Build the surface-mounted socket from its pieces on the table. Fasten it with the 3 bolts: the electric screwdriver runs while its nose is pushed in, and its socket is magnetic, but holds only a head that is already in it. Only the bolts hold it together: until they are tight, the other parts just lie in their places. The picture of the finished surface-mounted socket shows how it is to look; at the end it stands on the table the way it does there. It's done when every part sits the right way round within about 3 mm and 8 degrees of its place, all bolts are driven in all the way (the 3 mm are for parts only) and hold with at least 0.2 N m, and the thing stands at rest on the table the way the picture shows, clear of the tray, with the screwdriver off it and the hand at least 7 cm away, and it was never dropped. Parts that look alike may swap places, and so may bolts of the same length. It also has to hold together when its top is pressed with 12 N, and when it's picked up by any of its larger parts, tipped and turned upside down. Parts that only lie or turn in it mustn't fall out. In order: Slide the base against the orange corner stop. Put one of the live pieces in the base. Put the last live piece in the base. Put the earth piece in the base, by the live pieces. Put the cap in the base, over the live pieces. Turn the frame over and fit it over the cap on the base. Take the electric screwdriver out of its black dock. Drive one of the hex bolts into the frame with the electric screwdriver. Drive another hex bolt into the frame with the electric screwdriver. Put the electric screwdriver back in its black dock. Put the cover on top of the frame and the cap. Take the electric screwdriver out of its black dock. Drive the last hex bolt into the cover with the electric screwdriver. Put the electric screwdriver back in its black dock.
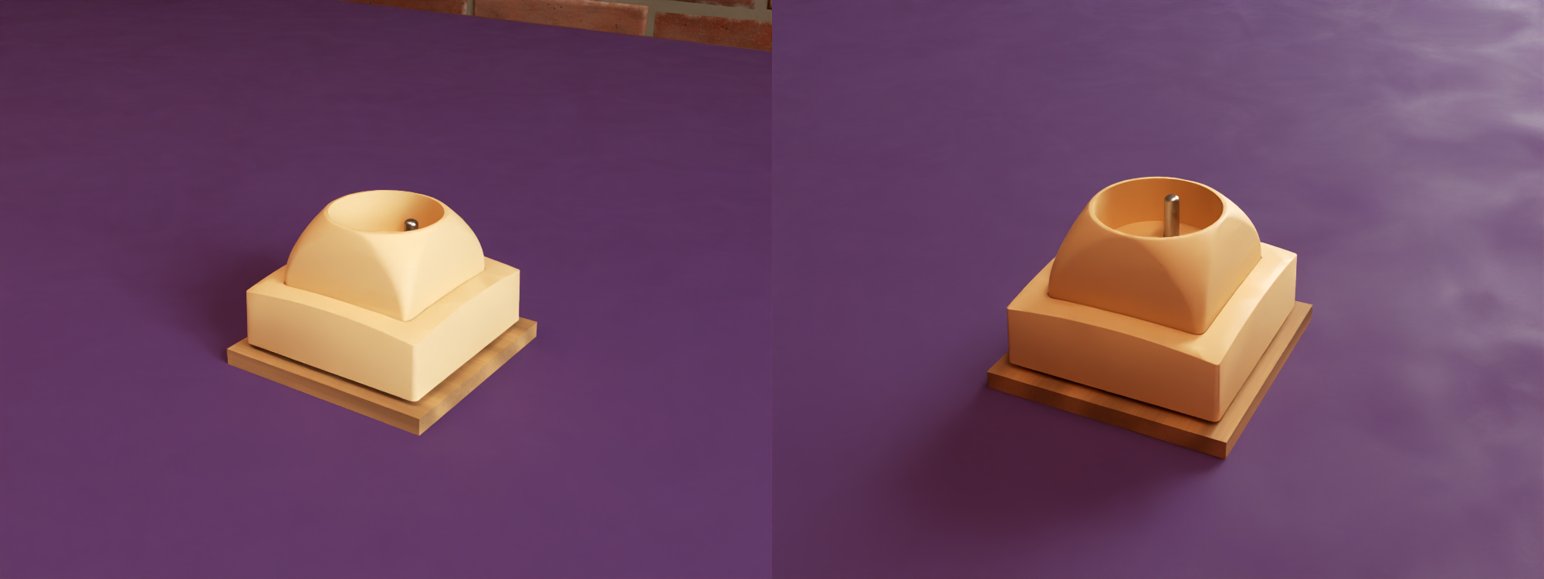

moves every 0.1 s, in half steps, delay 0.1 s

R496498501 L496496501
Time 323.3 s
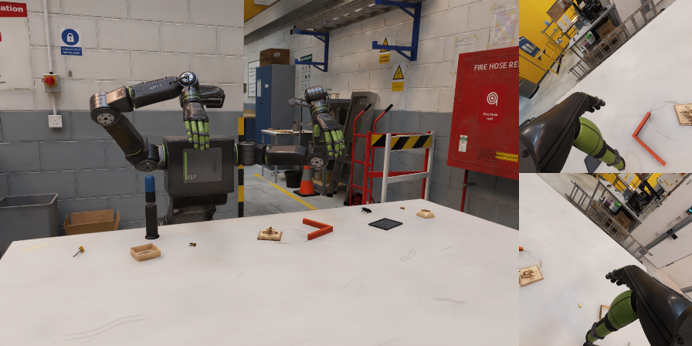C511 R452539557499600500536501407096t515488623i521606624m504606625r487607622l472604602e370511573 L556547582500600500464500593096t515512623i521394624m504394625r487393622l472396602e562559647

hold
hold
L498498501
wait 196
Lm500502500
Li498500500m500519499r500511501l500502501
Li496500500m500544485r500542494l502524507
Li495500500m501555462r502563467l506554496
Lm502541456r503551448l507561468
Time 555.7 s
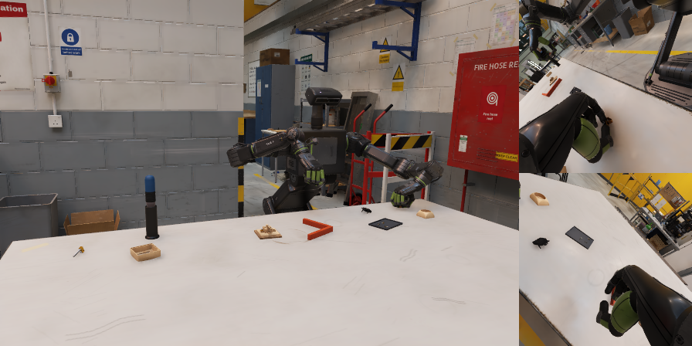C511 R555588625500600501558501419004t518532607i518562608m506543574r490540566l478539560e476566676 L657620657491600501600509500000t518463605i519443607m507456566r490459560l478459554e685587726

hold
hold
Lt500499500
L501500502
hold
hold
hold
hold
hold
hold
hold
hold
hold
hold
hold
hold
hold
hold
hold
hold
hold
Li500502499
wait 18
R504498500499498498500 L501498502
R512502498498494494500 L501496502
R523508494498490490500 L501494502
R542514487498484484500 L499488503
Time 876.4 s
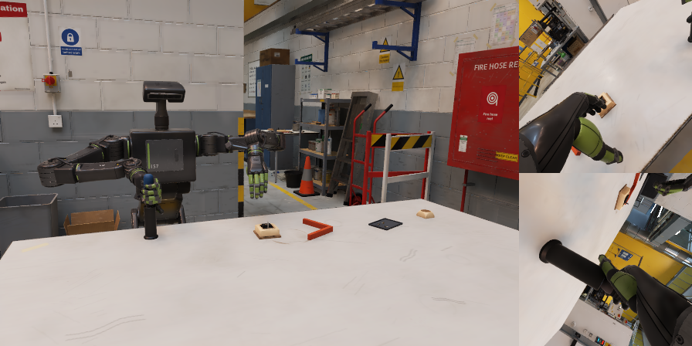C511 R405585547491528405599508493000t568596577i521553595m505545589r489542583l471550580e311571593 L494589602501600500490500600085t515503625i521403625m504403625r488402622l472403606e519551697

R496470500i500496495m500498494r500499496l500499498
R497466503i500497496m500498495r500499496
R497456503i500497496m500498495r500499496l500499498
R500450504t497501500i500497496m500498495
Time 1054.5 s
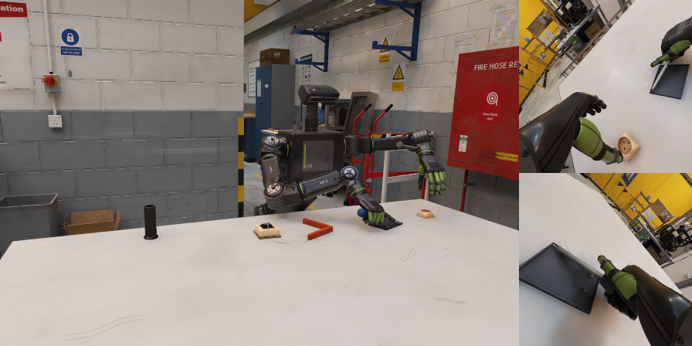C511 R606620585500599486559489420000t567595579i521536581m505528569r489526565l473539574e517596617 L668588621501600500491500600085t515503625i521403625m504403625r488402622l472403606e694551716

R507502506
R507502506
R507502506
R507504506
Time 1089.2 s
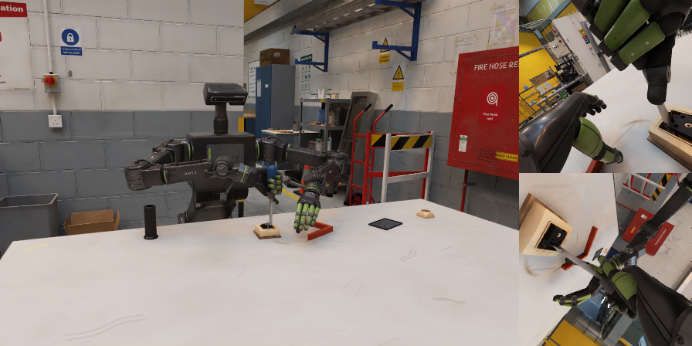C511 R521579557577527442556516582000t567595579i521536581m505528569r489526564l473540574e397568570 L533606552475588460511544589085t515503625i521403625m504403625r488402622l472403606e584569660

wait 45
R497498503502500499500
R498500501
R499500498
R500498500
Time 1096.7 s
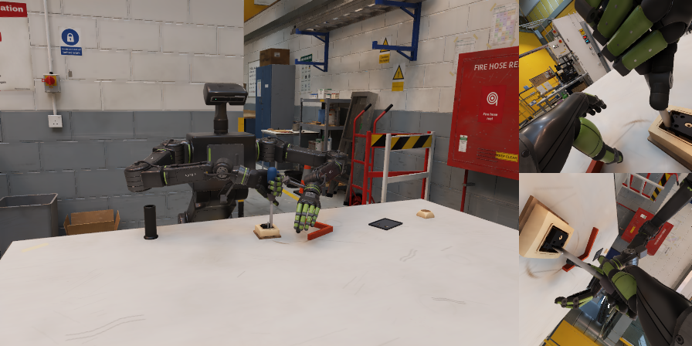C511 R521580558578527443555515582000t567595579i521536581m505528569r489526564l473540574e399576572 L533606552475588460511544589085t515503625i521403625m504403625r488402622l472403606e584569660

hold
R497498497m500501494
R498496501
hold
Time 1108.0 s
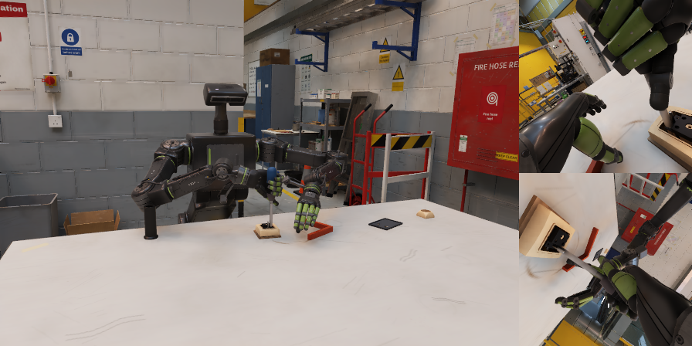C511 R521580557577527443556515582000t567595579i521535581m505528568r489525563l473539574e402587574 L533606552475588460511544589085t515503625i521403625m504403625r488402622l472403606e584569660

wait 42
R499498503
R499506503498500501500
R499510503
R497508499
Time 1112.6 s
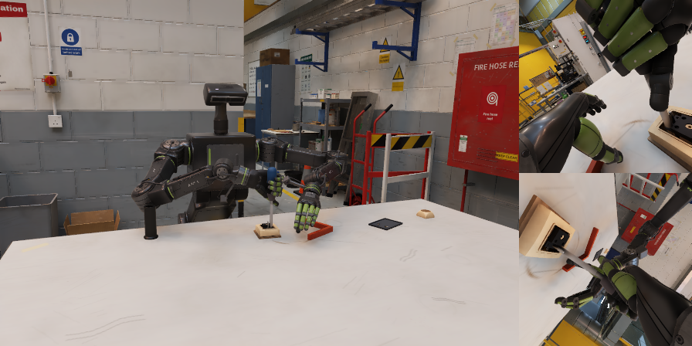C511 R521581558577526442556515582000t567595579i521535581m505528568r489525563l473539574e402587575 L533606553475588460511544589085t515503625i521403625m504403625r488402622l472403606e584569660

R499504498
R500500500
R501500502
R500500504
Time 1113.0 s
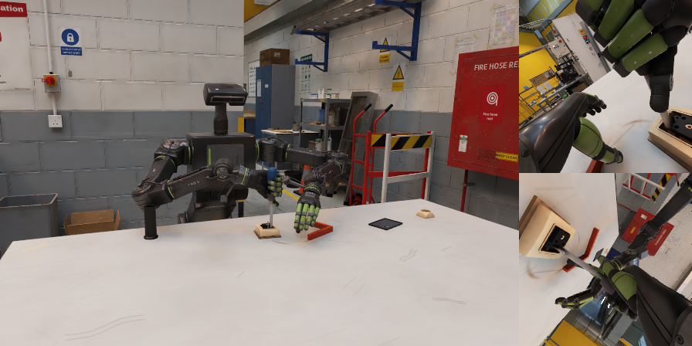C511 R521581557577527442556515582000t567595579i521535581m505528568r489525563l473539574e402587574 L533606552475588460511544589085t515503625i521403625m504403625r488402622l472403606e584569660

R498500505
R495498504
R494498502
R496496500
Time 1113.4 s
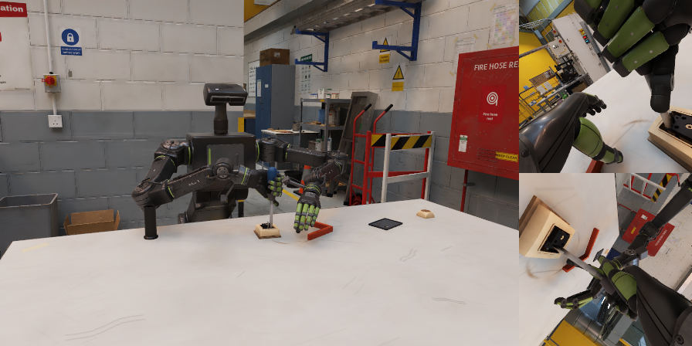C511 R521580558577526442555516582000t567595579i521535581m505528568r489525563l473539574e402587574 L533606552475588460511544589085t515503625i521403625m504403625r488402622l472403606e584569660

R495496498
R497496499
R500496500
hold
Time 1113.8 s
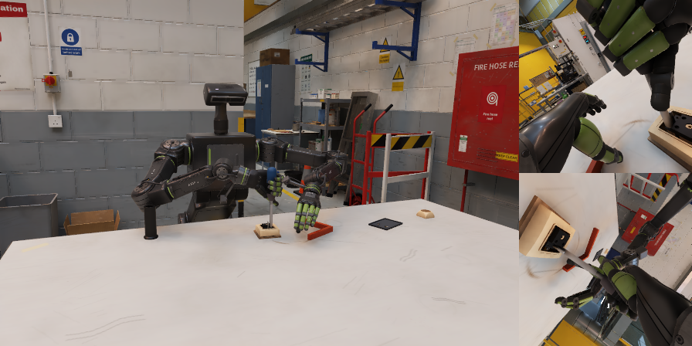C511 R521580558577526442556515582000t567595579i521535581m505528568r489525563l473539574e402587574 L533606552475588460511544589085t515503625i521403625m504403625r488402622l472403606e584569660

hold
R499496503
hold
R497496503
hold
R496496501
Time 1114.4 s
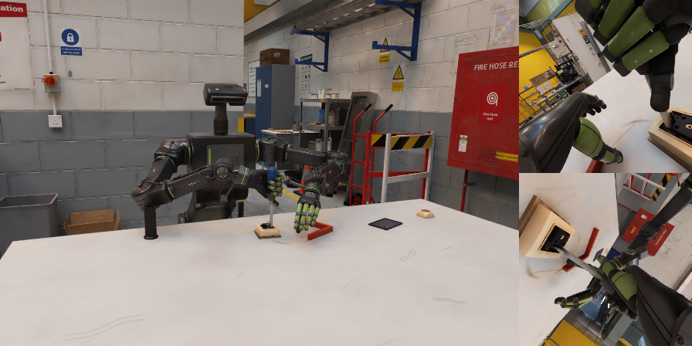C511 R521580558577526442556516582000t567595579i521535581m505528568r489525563l473539574e402587574 L533606552475588460511544589085t515503625i521403625m504403625r488402622l472403606e584569660

hold
R498498501
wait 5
Re514528510
hold
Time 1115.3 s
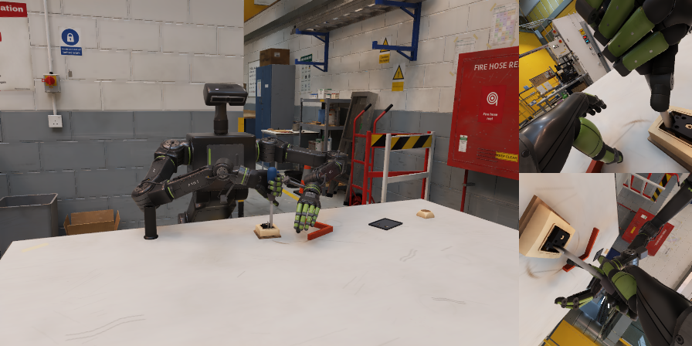C511 R521580558577526442556516582000t567595579i521535581m505528568r489525563l473539574e403589575 L533606552475588460511544589085t515503625i521403625m504403625r488402622l472403606e584569660

hold
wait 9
R498500501
R498506501
R499512503
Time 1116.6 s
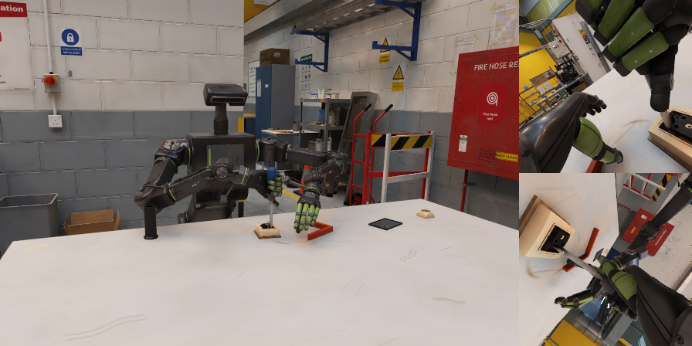C511 R521580558577526442556516582000t568595579i521535581m505528568r489525563l473539574e404591576 L533606553475588460511544589085t515503625i521403625m504403625r488402622l472403606e584569660

R499518503
R498520501
R498520501
R498524501i500499494
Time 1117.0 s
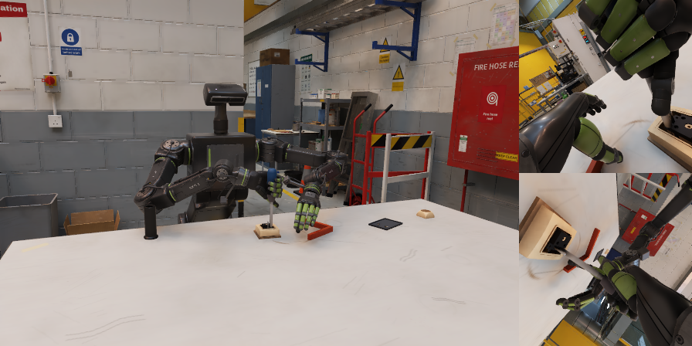C511 R521582558577526442555516582000t567595579i521535580m505528568r488525563l473539574e404591576 L533606553476588460511544589085t515503625i521403625m504403625r488402622l472403606e584569660

R498528501
R498530501
Rm501501493
hold
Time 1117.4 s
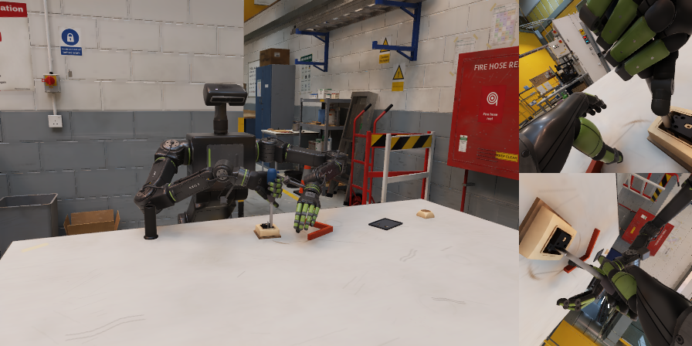C511 R521582558577527442556515582000t567595579i521535580m505528568r488525563l473539574e404591576 L533606553476588460511544589085t515503625i521403625m504403625r488402622l472403606e584569660

R498530501
hold
R498532501
hold
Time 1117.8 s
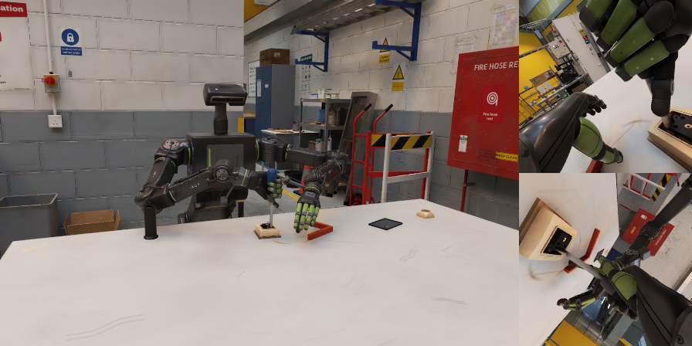C511 R521582558577527443555515582000t567595579i521535580m505528568r488525563l473539574e404591576 L533606553476588460511544589085t515503625i521403625m504403625r488402622l472403606e584569660

hold
hold
hold
hold
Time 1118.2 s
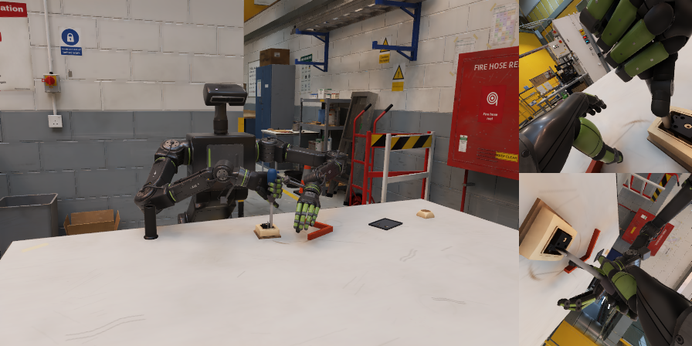C511 R521582558577527443555515582000t567595579i521535580m505528568r488525563l473539574e404591576 L533606553476588460511544589085t515503625i521403625m504403625r488402622l472403606e584569660

hold
hold
R496532501
hold
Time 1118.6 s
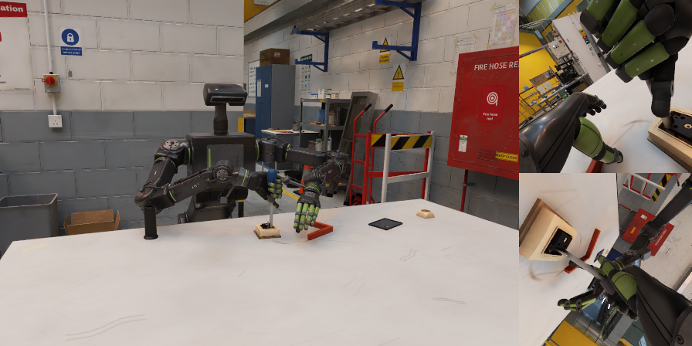C511 R521582558577527443555515582000t567595579i521535580m505528568r488525563l473539574e404591576 L533606553476588460511544589085t515503625i521403625m504403625r488402622l472403606e584569660

hold
Rr501502494
hold
hold
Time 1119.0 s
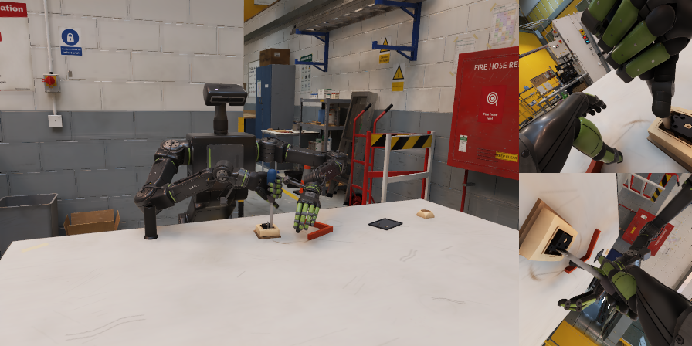C511 R521582558577527443555515582000t567595579i521535580m505528568r488525563l473539574e404592576 L533606553476588460511544589085t515503625i521403625m504403625r488402622l472403606e584569660

hold
hold
R498530501
hold
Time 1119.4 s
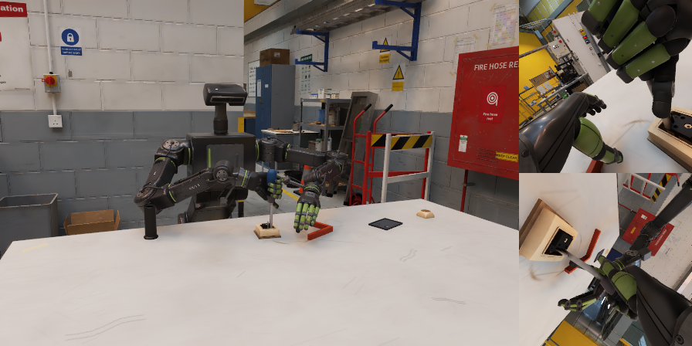C511 R521583558577527443555515582000t567595579i521535580m505528568r489525563l473539574e404592576 L533606553476588460511544589085t515503625i521403625m504403625r488402622l472403606e584569660

hold
Re499532515
hold
hold
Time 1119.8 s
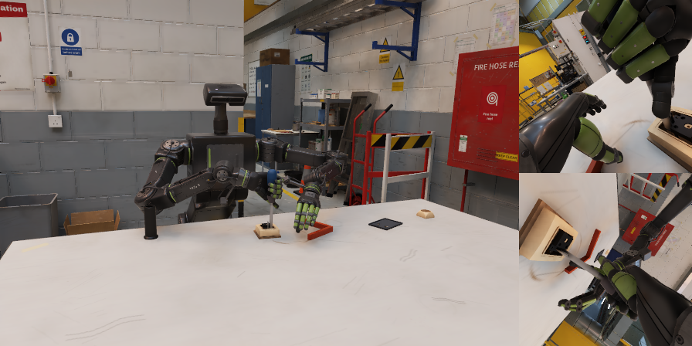C511 R521583558577527443555515582000t567595579i521535580m505527568r489525563l473539574e405593577 L533606553476588460511544589085t515503625i521403625m504403625r488402622l472403606e584569660

hold
hold
hold
hold
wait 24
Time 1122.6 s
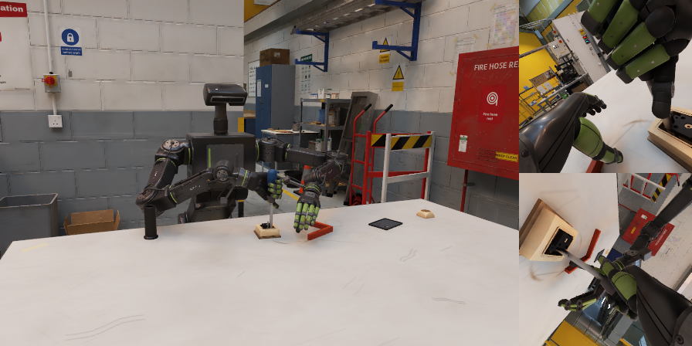C511 R521583558577527443555515582000t567595579i521535580m505527568r489525563l473539574e405593577 L533606553476588460511544589085t515503625i521403625m504403625r488402622l472403606e584569660

hold
hold
hold
hold
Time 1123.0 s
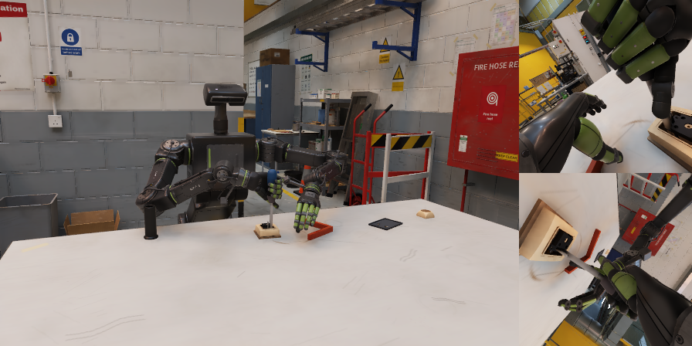C511 R521583558577527443555515582000t567595579i521535580m505527568r489525563l473539574e405593577 L533606553476588460511544589085t515503625i521403625m504403625r488402622l472403606e584569660

hold
hold
hold
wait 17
R498530501500500500500
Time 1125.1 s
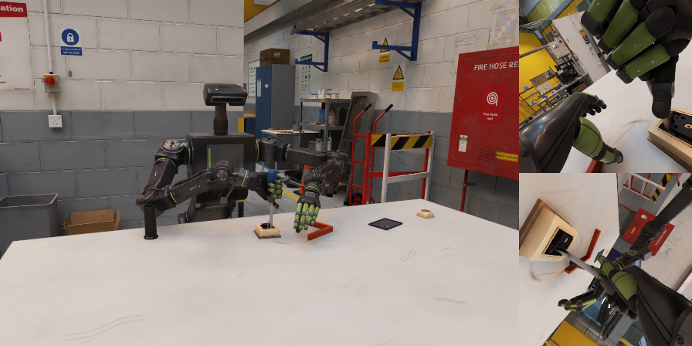C511 R521583558577527443555515582000t567595579i521535580m505527568r489525563l473539574e405593577 L533606553476588460511544589085t515503625i521403625m504403625r488402622l472403606e584569660

R495528493507500497500
R493528486515500494500
R490528478521500492500i500499494
R488528474524500491500
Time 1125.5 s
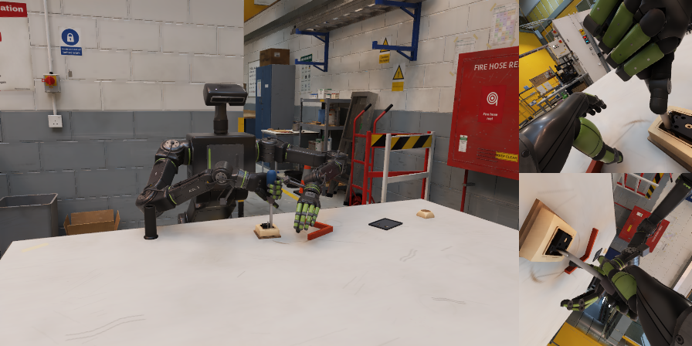C511 R520583555578531446556505583000t567595579i521535580m505527568r489525563l473539574e404594577 L533606553475588460511544589085t515503625i521403625m504403625r488402622l472403606e584569660

R488528474528500490500
R491528476529500491500
R492526478527500492500
R491524482522500492500 L498498501
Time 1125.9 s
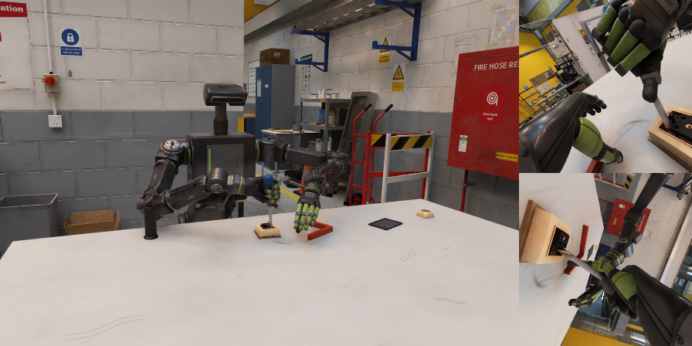C511 R519586549580538453556484581000t567595579i521535580m505527568r489525563l473539574e405597579 L533606552475588460511544589085t515503625i521403625m504403625r488402622l472403606e584569660

R495520491512500493500
hold
hold
hold
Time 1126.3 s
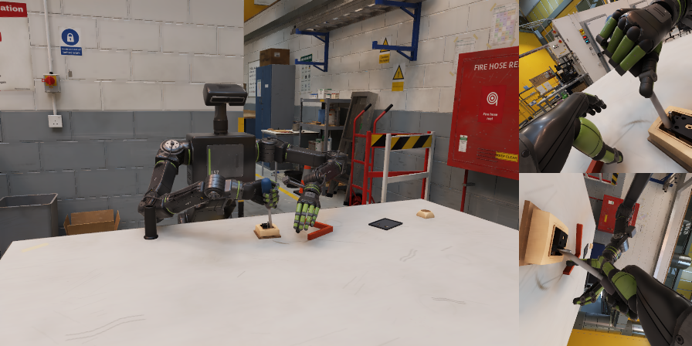C511 R518587547581538455555477580000t567595579i521535580m505527568r489525563l473539574e405599580 L533606552476588460511544589085t515503625i521403625m504403625r488402622l472403606e584569660

Re507520514
R500508504
R500504504
R498496501
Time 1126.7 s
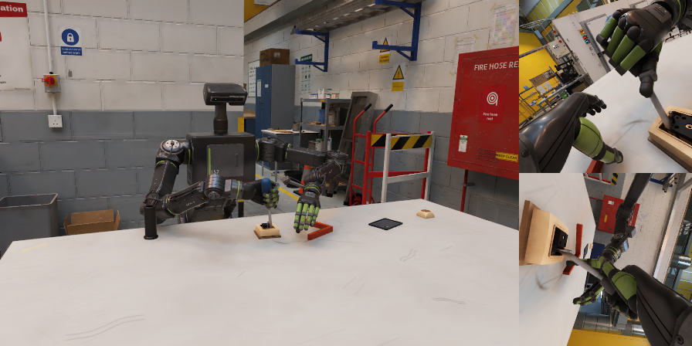C511 R518587547581539455555477580000t567595579i521535580m505527568r489525563l473539574e407600581 L533606552476588460511544589085t515503625i521403625m504403625r488402622l472403606e584569660

R497488497
R496478495
R495464491
R495460491
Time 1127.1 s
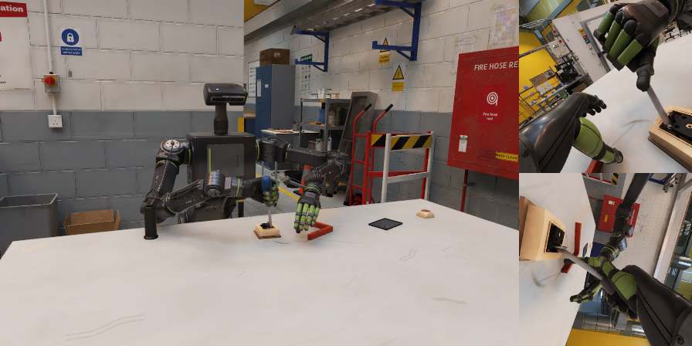C511 R518583545581538455555478580000t568595579i521535580m505527568r489525563l473539574e407598579 L533607552475588460511544589085t515503625i521403625m504403625r488402622l472403606e584569660

R495468493
R497480497
hold
hold
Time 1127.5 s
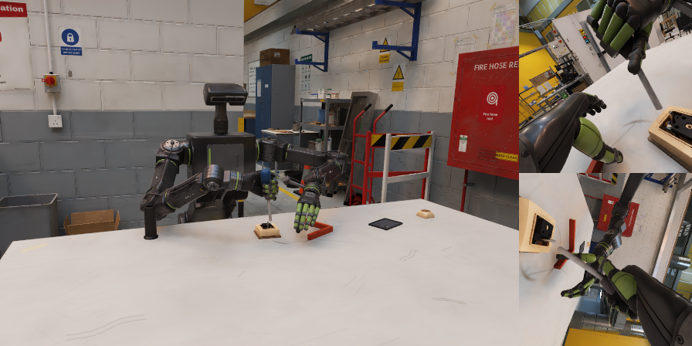C511 R517579544581538455555478580000t568595579i521535580m505527568r489525563l473539574e408596578 L533606552475588460511544589085t515503625i521403625m504403625r488402622l472403606e584569660

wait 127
R498494501
R498486501 L498488501
R496472501e499472498 L498472501e499476498
R497456503e498454501 L498456501e499458498
R496444501e501444502 L498446501e499446498
